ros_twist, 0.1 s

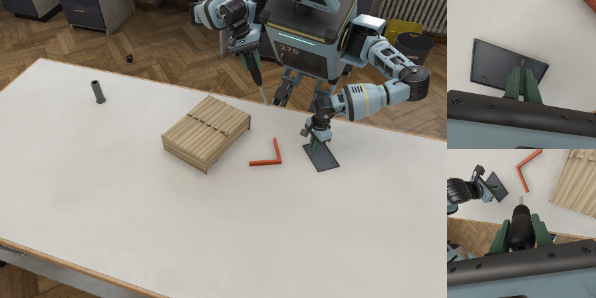R 515 -19 347, 0 42 -91, 40 -83 -38, 36. L 486 266 49, 0 0 -100, -54 -84 0, 9. Base. Camera 1453 501 1107, -54 -38 -75, -56 83 -2

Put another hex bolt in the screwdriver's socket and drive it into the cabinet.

right_twist: {linear: {x: 0.000, y: 0.000, z: 0.000}, angular: {x: 0.00, y: 0.00, z: 0.00}}
right_gripper: {position: 0.000}
left_twist: {linear: {x: 0.000, y: 0.000, z: 0.000}, angular: {x: 0.00, y: 0.00, z: 0.00}}
left_gripper: {position: 0.009}
cmd_vel: {linear: {x: 0.000, y: 0.000}, angular: {z: 0.00}}
